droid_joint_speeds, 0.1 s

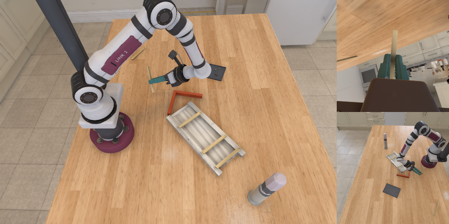R joints -23 49 108 8 90 12, 155 213 848, -81 27 -52, -49 -80 34, 8. Camera 282 -392 1489, -7 57 -82, 100 3 -6

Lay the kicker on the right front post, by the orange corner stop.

[-0.07, -0.39, 0.11, -0.28, -0.47, 1.52, 1.00]
